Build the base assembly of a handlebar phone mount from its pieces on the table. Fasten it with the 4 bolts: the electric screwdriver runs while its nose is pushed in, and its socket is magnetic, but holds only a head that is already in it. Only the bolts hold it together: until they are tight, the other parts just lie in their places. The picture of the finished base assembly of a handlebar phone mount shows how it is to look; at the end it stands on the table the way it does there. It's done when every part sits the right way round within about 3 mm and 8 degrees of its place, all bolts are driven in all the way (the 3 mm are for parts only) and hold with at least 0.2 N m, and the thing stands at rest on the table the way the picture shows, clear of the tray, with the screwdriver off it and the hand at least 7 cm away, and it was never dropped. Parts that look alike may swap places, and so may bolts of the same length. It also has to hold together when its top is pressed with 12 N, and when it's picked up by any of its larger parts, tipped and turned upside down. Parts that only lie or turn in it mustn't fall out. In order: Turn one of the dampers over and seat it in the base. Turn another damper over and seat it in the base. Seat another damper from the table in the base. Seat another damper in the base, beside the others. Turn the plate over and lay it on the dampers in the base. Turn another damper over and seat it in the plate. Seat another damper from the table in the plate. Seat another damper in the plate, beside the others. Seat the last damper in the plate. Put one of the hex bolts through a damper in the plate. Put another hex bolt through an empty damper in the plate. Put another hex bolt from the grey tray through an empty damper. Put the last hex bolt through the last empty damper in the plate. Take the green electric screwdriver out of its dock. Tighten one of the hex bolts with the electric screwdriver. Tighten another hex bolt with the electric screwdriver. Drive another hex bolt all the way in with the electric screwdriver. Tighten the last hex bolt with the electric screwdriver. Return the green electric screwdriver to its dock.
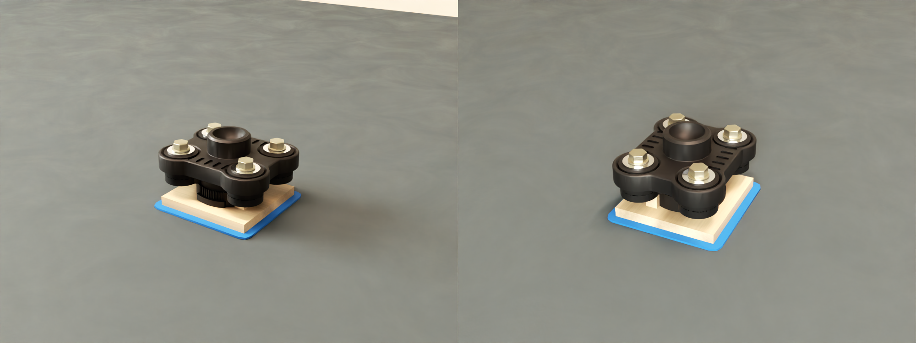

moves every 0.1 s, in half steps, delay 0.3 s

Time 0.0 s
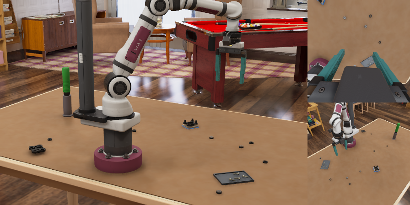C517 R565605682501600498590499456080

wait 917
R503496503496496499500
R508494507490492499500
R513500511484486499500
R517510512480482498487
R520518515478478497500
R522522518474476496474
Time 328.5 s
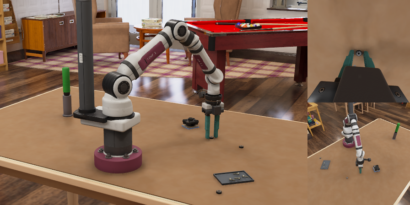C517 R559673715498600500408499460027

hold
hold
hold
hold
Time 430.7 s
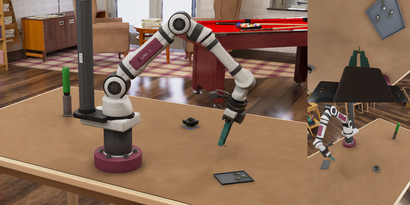C517 R559652650472594519453505412008

R487488605521510526500
R487490603521510526500
R485494603522510524500
R485496603522510524500
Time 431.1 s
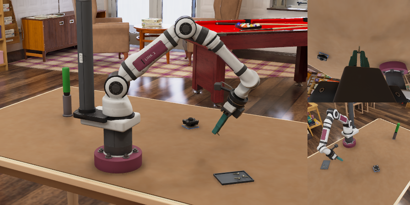C517 R556649672458584534447508416008

R485500603522510524500
R487502603522510524500
R489502604519512525500
R490502602519512525500
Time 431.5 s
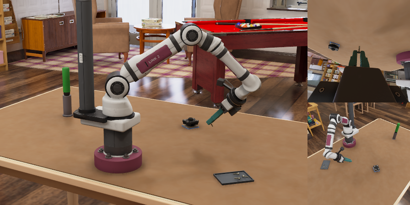C517 R553648693447570548440508421008

R487504603522512524500
R485508603522512524500
R487514603520512523500
R488518601520510523500
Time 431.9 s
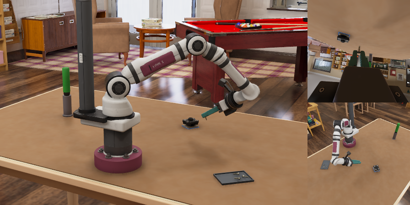C517 R550649715439552560433507426008

R489522591518510523500
R491524579517512520500
R494526563512510514500
R495530547510508509500
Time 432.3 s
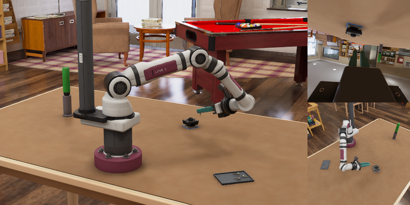C517 R547652737435531569428504431008

R497530528506504506500
R500526513
R501518504
R499508502500502500500
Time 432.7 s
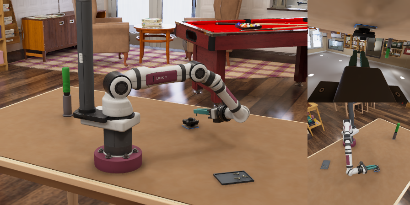C517 R546658751436517575424502435008

hold
hold
hold
hold
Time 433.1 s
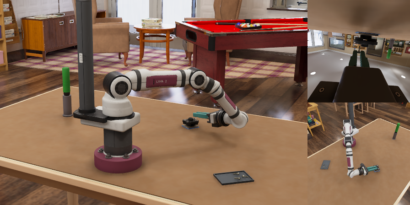C517 R546661752437515576423502436008

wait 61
R503502499
R503504499
R503508499
R500512500
R500510500
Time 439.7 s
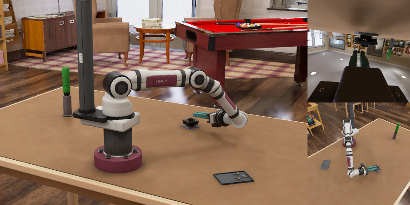C517 R546661752437515576423502436008

R500506500
hold
hold
R500500500
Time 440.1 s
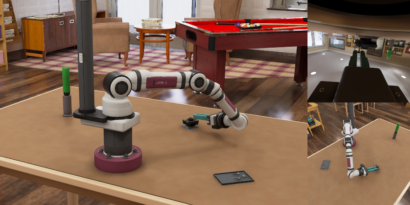C517 R546663752437515576423502436008

R499502502
hold
R499502502
R500502500
R501504498
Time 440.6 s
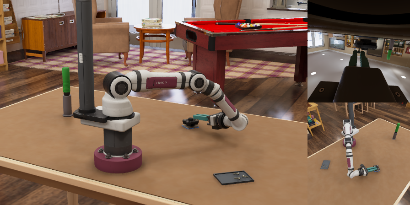C517 R546664752437515576423502436008

R501506498
R500506500
R500508500
R500508500
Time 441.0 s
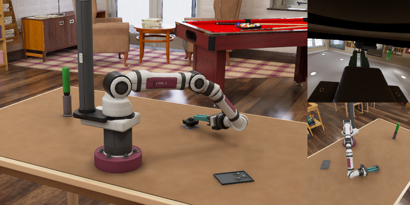C517 R546664752437515576423502436008

R500508500
hold
R500506500
R498504499
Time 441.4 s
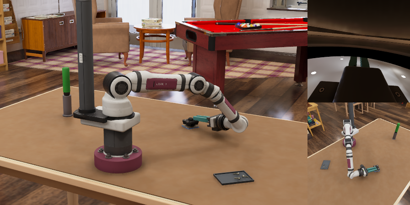C517 R546665752437514576423502436008

hold
hold
hold
hold
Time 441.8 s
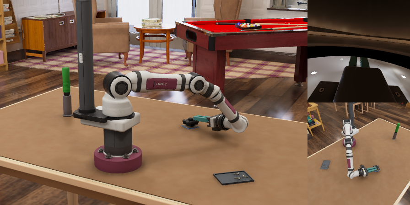C517 R546665752437515576423502436008

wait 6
R500502500
hold
R500500500498500499514
R500500500498500499505
hold
hold
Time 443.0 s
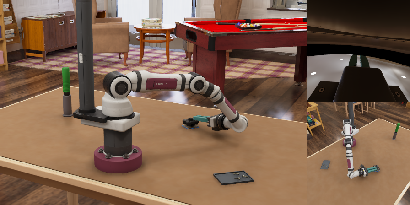C517 R546665752437515576423502436008

hold
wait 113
R499486497
R499470496499502502500
R504464482492508506500
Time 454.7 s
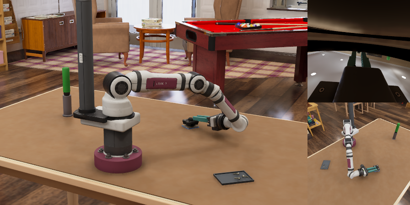C517 R546665752437516576423501436013

R508464463484516510503
R512468449481522513500
R512474443479522514500
R514482439478524516500
